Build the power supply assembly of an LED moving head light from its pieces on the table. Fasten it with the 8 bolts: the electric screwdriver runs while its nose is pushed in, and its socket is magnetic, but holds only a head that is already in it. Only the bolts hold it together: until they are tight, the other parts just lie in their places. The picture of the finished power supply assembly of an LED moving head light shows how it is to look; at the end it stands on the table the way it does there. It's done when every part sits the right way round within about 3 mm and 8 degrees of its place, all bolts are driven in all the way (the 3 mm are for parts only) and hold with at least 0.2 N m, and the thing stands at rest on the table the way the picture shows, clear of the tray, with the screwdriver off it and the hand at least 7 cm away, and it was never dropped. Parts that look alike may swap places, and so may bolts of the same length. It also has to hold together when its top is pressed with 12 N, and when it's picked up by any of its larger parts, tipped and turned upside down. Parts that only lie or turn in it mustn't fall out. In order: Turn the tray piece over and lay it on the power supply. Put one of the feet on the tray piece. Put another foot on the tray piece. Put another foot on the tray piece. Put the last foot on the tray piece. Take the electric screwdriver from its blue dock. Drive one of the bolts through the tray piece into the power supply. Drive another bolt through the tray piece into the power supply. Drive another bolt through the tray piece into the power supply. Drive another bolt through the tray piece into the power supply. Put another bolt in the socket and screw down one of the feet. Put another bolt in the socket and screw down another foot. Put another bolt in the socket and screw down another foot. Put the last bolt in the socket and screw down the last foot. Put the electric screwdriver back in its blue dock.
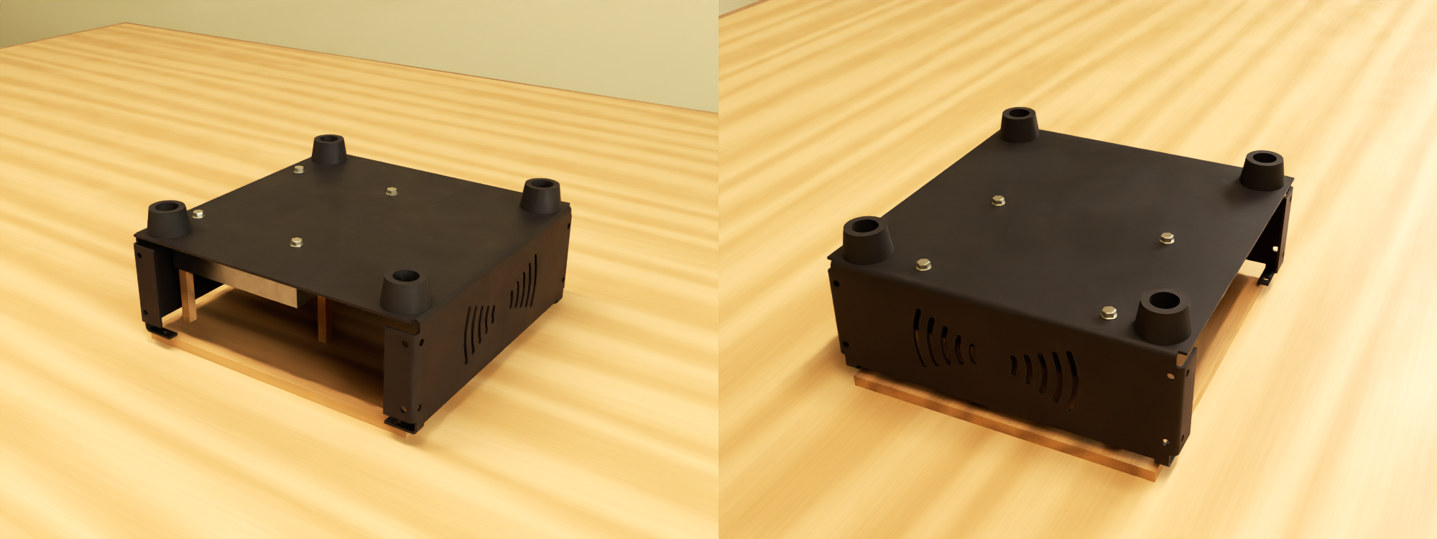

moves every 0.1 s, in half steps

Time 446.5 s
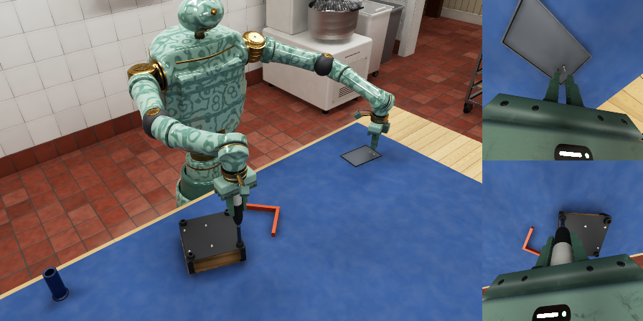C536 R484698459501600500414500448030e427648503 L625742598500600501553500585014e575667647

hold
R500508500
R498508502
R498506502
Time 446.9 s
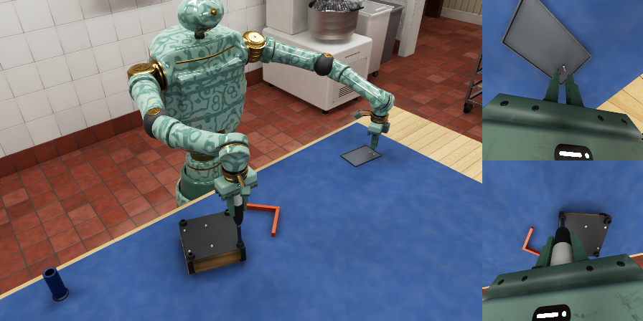C536 R484698459500600500414500448030e427648504 L625742598500600500553500585014e575667647

hold
hold
hold
R498508500
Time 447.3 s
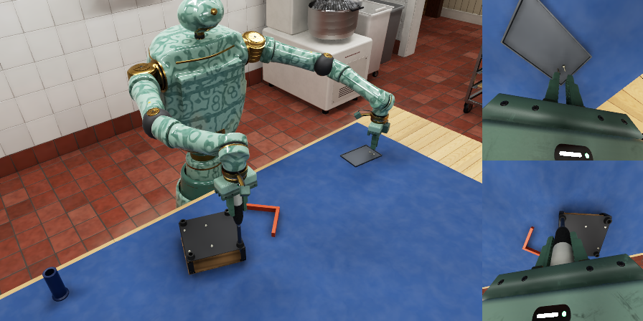C536 R484698459500600499414500448030e427648503 L625742598500600500553500585014e575667647

hold
R498506500
hold
hold
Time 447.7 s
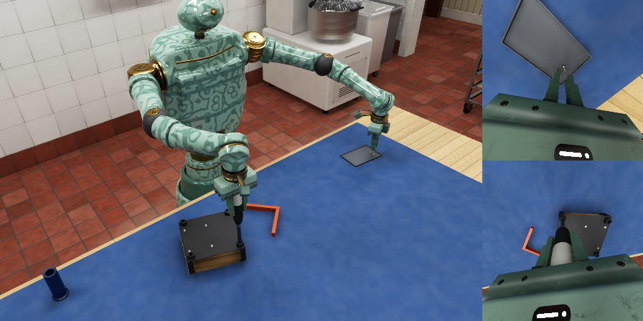C536 R484698459501600500414500448030e427648503 L625742598500600500553500585014e575667647

hold
hold
hold
Re511550507
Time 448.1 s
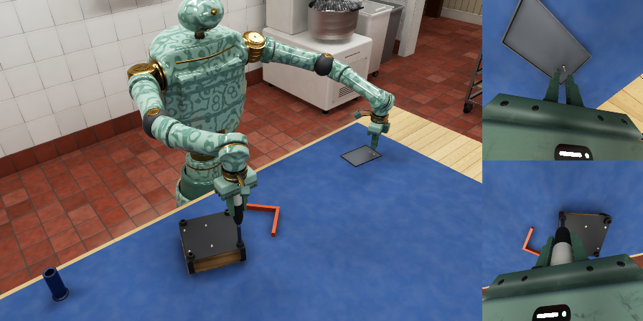C536 R484698459501600499414500448030e427648503 L625742598500600500553500585014e575667647

hold
hold
R494506499
R494508499
